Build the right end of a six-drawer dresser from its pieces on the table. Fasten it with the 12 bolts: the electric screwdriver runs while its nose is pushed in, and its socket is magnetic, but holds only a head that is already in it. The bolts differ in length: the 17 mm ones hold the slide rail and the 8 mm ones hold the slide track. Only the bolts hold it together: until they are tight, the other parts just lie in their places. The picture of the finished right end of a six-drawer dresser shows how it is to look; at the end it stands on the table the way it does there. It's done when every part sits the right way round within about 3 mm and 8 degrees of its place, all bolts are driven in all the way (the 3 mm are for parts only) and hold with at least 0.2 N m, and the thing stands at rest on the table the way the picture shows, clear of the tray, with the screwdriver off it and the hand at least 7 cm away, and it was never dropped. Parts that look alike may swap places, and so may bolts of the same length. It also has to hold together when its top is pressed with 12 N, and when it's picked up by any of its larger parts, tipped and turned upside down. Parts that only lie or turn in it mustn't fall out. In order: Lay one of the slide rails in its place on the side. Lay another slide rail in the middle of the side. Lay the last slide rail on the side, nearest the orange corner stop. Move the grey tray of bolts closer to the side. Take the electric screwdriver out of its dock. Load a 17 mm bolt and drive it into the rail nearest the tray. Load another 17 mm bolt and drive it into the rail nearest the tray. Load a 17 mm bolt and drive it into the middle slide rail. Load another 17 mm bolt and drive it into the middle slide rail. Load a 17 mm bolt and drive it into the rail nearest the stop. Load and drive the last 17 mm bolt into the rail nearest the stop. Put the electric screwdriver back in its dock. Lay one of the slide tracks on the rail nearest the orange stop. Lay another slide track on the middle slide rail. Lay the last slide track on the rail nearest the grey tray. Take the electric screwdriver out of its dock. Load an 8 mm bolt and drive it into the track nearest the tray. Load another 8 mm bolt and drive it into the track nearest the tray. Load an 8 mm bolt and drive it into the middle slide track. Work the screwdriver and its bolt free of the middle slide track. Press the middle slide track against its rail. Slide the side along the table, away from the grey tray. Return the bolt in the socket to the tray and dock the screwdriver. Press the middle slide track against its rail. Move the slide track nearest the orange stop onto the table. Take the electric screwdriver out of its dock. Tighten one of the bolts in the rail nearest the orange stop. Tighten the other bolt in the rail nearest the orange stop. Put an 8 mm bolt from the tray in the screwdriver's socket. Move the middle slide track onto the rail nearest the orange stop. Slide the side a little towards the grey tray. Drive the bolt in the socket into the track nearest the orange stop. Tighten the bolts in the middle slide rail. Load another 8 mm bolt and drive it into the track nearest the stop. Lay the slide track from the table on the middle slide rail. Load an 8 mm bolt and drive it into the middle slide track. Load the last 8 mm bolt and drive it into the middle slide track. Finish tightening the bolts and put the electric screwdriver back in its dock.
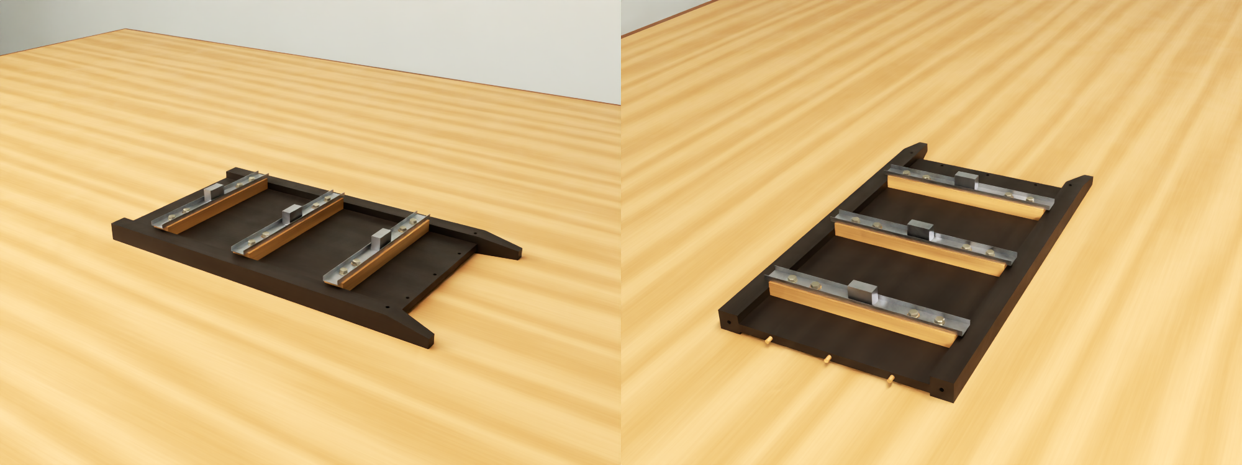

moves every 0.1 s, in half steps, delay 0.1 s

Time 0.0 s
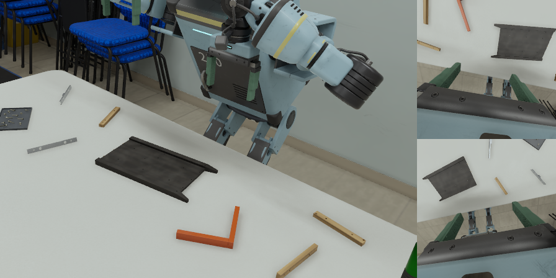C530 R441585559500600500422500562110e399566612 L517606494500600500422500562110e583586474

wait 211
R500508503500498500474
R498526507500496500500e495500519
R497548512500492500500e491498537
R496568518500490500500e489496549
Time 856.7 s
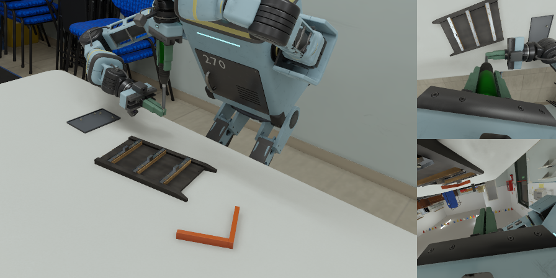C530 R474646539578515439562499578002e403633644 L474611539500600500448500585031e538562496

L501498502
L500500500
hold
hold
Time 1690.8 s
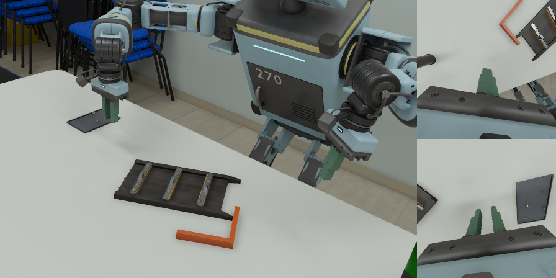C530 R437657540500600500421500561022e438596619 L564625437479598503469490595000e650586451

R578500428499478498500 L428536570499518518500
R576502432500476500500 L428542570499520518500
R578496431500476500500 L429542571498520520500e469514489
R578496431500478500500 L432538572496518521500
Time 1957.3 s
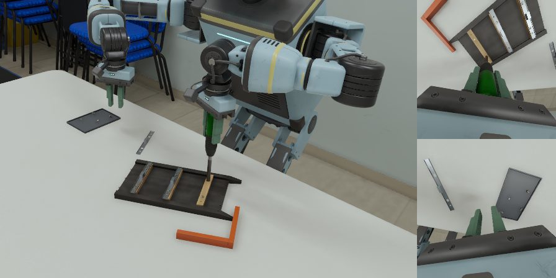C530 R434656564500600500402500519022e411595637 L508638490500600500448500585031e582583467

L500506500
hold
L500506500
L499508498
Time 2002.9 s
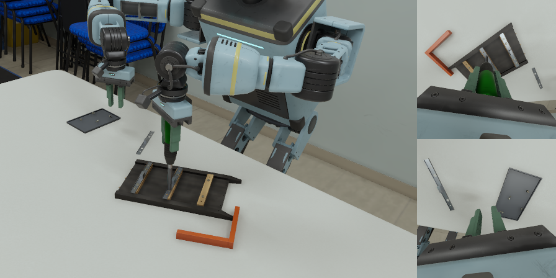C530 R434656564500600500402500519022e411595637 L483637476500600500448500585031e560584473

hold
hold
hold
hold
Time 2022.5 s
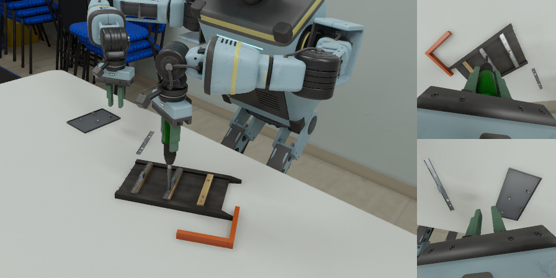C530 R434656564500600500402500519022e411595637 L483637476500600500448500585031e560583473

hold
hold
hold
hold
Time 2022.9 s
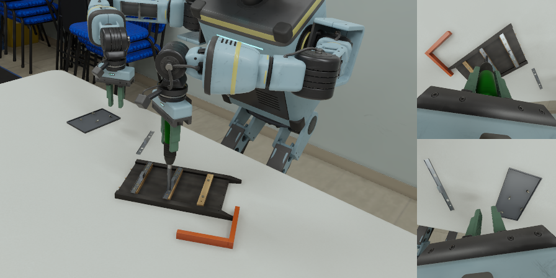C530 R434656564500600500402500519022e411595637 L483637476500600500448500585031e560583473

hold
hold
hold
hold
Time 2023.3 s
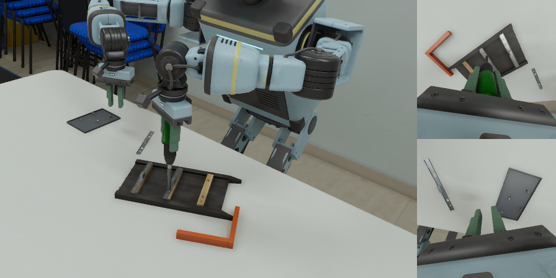C530 R434656564500600500402500519022e411595637 L483637476500600500448500585031e560583473

hold
hold
hold
hold
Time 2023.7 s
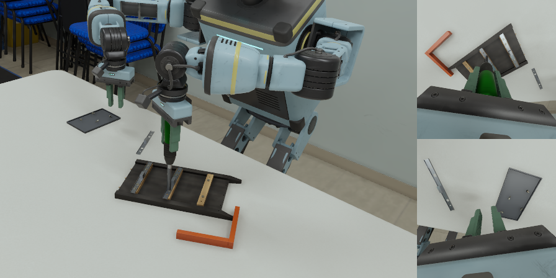C530 R434656564500600500402500519022e411595637 L483637476500600500448500585031e560583473

hold
hold
hold
hold
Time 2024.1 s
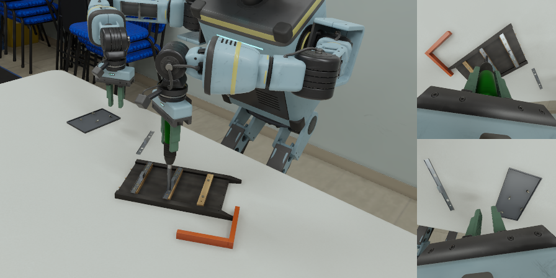C530 R434656564500600500402500519022e411595637 L483637476500600500448500585031e560583473

hold
hold
hold
hold
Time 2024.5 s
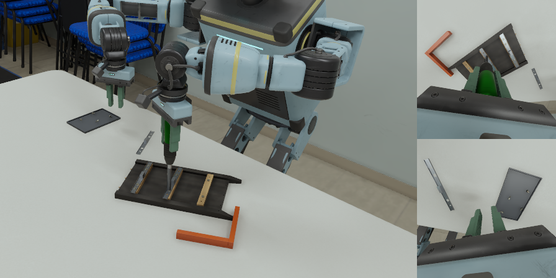C530 R434656564500600500402500519022e411595637 L483637476500600500448500585031e560583473

hold
hold
hold
hold
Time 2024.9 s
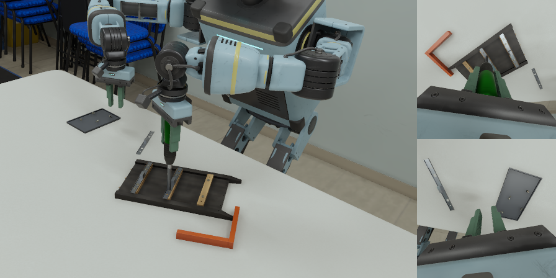C530 R434656564500600500402500519022e411595637 L483637476500600500448500585031e560583473

hold
hold
hold
hold
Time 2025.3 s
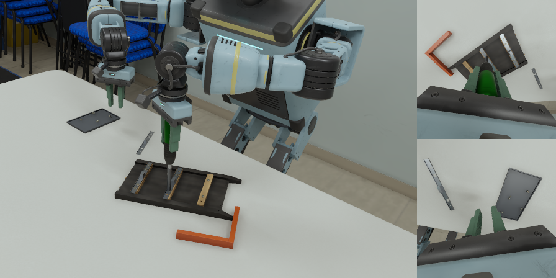C530 R434656564500600500402500519022e411595637 L483637476500600500448500585031e560583473

hold
hold
hold
hold
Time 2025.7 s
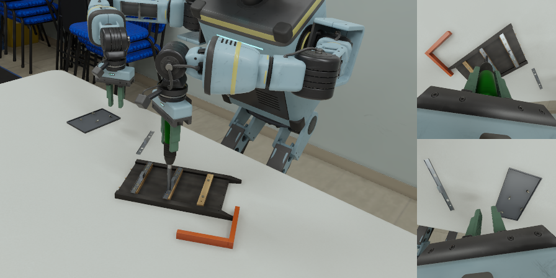C530 R434656564500600500402500519022e411595637 L483637476500600500448500585031e560583473

hold
hold
hold
hold
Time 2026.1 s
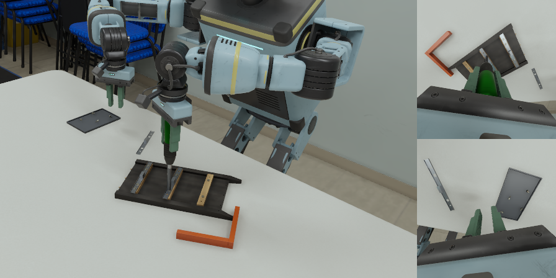C530 R434656564500600500402500519022e411595637 L483637476500600500448500585031e560583473

hold
hold
hold
hold
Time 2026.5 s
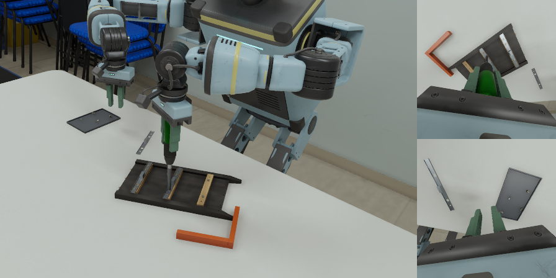C530 R434656564500600500402500519022e411595637 L483637476500600500448500585031e560583473

hold
hold
hold
hold
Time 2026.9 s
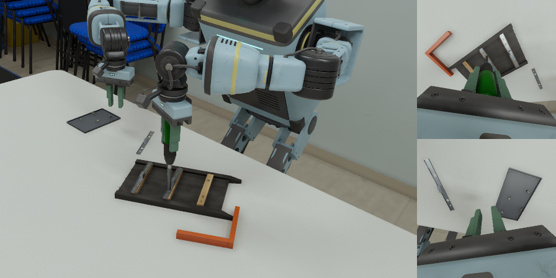C530 R434656564500600500402500519022e411595637 L483637476500600500448500585031e560583473

hold
hold
hold
hold
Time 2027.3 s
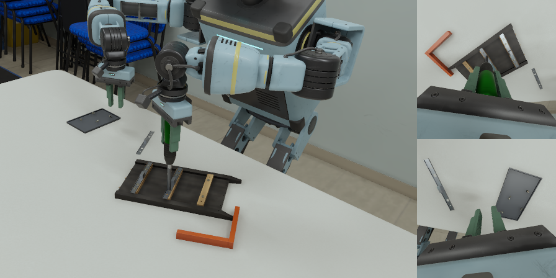C530 R434656564500600500402500519022e411595637 L483637476500600500448500585031e560583473

hold
hold
hold
hold
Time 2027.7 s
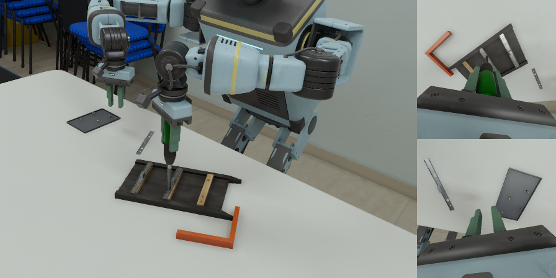C530 R434656564500600500402500519022e411595637 L483637476500600500448500585031e560583473

hold
hold
hold
hold
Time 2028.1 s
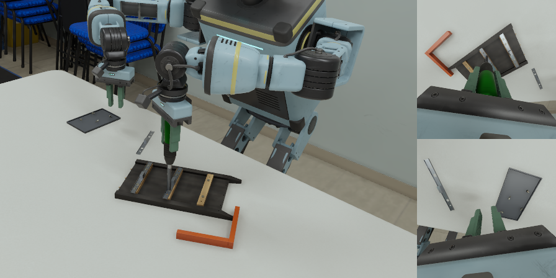C530 R434656564500600500402500519022e411595637 L483637476500600500448500585031e560583473

hold
hold
hold
hold
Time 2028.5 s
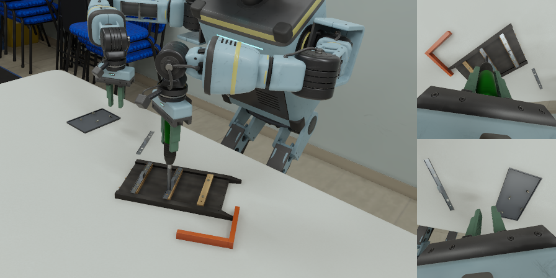C530 R434656564500600500402500519022e411595637 L483637476500600500448500585031e560583473

hold
hold
hold
hold
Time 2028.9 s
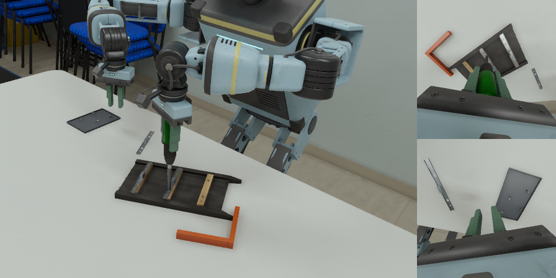C530 R434656564500600500402500519022e411595637 L483637476500600500448500585031e560583473

hold
hold
hold
hold
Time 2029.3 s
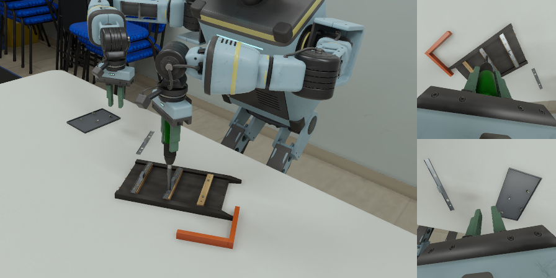C530 R434656564500600500402500519022e411595637 L483637476500600500448500585031e560583473

hold
hold
hold
hold
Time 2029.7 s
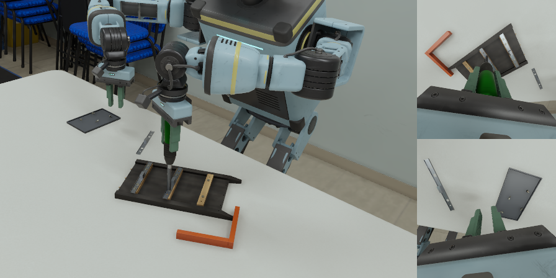C530 R434656564500600500402500519022e411595637 L483637476500600500448500585031e560583473

hold
hold
hold
hold
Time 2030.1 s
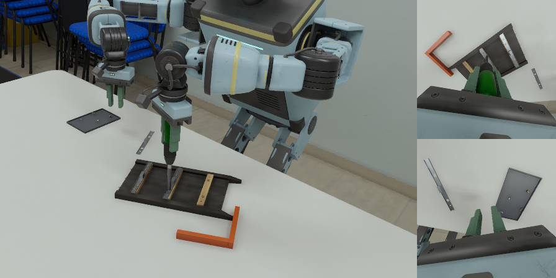C530 R434656564500600500402500519022e411595637 L483637476500600500448500585031e560583473

hold
hold
hold
hold
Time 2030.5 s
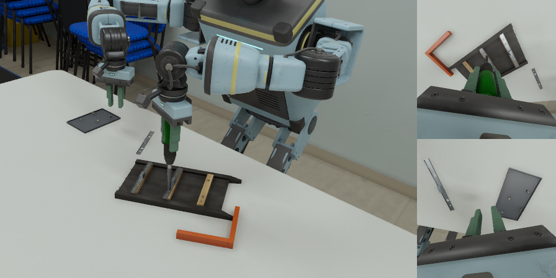C530 R434656564500600500402500519022e411595637 L483637476500600500448500585031e560583473

hold
hold
hold
L501502502
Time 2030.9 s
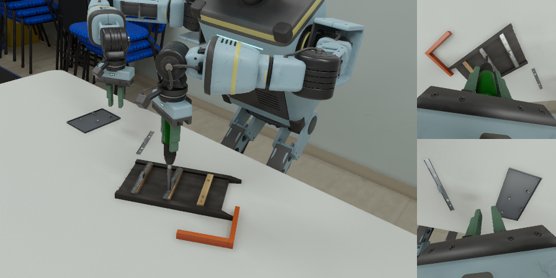C530 R434656564500600500402500519022e411595637 L483637476500600500448500585031e560583473

L503502500
hold
L503502500
hold
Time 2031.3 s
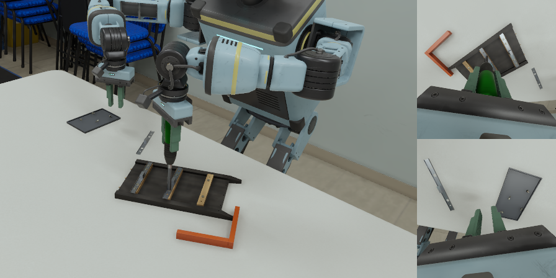C530 R434656564500600500402500519022e411595637 L483637476499600500448500585031e561584473

hold
hold
hold
hold
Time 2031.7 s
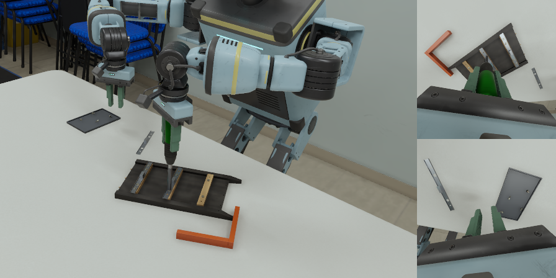C530 R434656564500600500402500519022e411595637 L483637476499600500448500585031e561583473

hold
hold
hold
hold
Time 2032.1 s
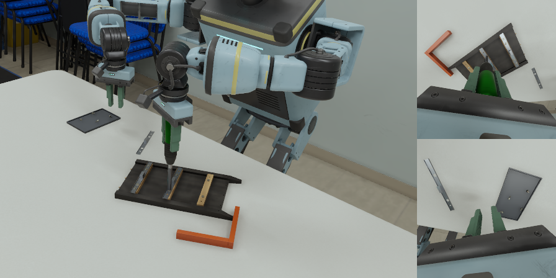C530 R434656564500600500402500519022e411595637 L483637476499600500448500585031e561583473

hold
hold
hold
hold
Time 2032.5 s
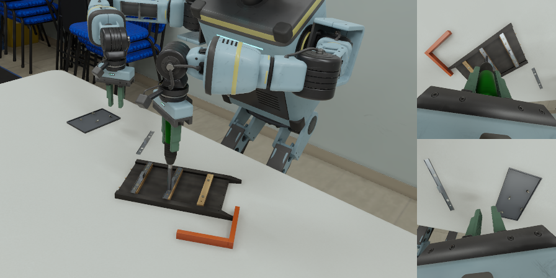C530 R434656564500600500402500519022e411595637 L483637476499600500448500585031e561584473

hold
hold
hold
hold
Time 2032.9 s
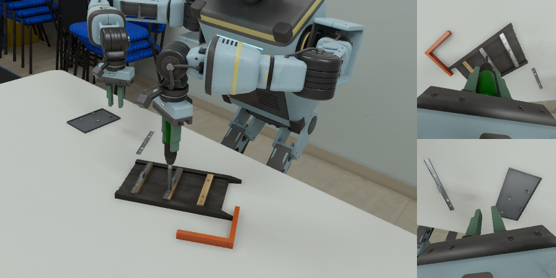C530 R434656564500600500402500519022e411595637 L483637476499600500448500585031e561584473

hold
hold
hold
hold
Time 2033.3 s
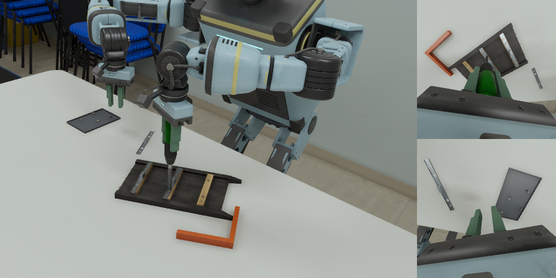C530 R434656564500600500402500519022e411595637 L483637476499600500448500585031e561584473

hold
hold
hold
hold
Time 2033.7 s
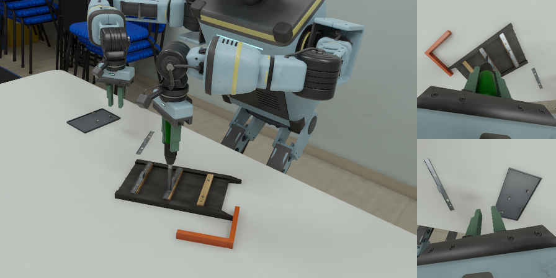C530 R434656564500600500402500519022e411595637 L483637476499600500448500585031e561584473

hold
hold
hold
hold
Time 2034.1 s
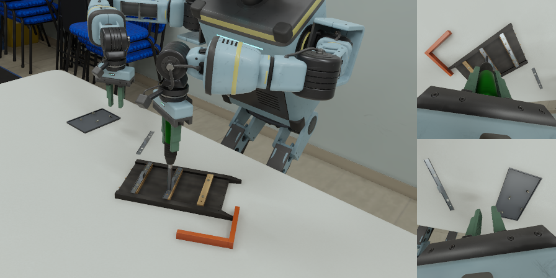C530 R434656564500600500402500519022e411595637 L483637476499600500448500585031e561584473

hold
hold
hold
hold
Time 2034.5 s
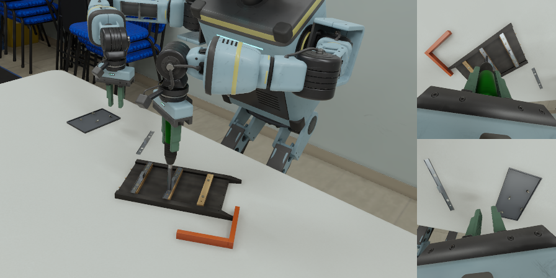C530 R434656564500600500402500519022e411595637 L483637476499600500448500585031e561584473

hold
hold
hold
hold
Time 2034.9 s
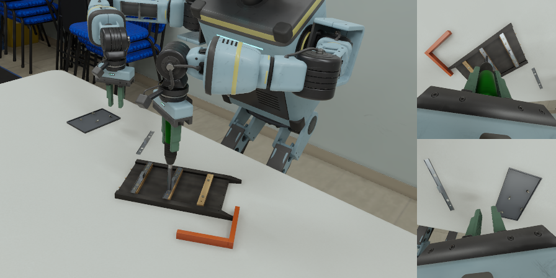C530 R434656564500600500402500519022e411595637 L483637476499600500448500585031e561584473

hold
hold
hold
hold
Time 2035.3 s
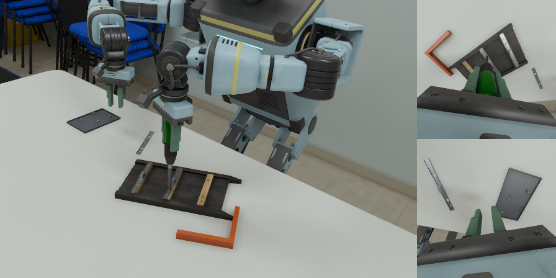C530 R434656564500600500402500519022e411595637 L483637476499600500448500585031e561584473

hold
hold
hold
hold
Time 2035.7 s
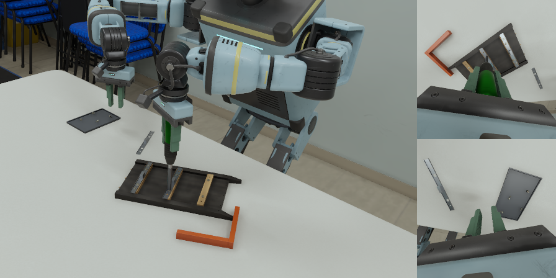C530 R434656564500600500402500519022e411595637 L483637476499600500448500585031e561584473

hold
hold
hold
hold
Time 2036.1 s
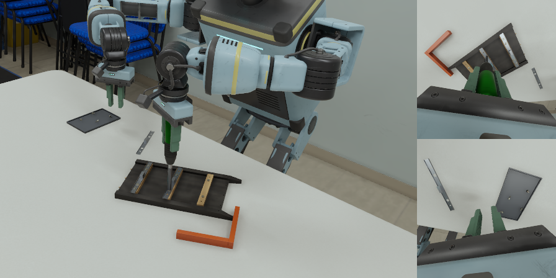C530 R434656564500600500402500519022e411595637 L483637476499600500448500585031e561584473

hold
hold
hold
hold
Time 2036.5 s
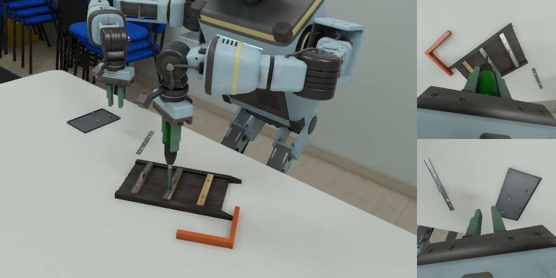C530 R434656564500600500402500519022e411595637 L483637476499600500448500585031e561584473

hold
hold
hold
hold
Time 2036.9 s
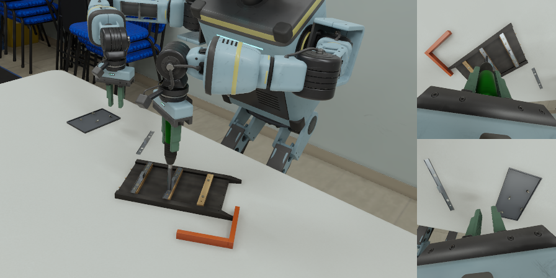C530 R434656564500600500402500519022e411595637 L483637476499600500448500585031e561584473

hold
hold
hold
hold
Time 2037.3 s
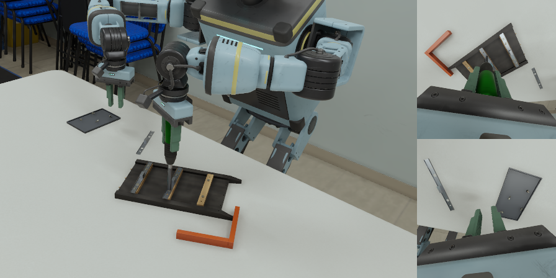C530 R434656564500600500402500519022e411595637 L483637476499600500448500585031e561584473

hold
hold
hold
hold
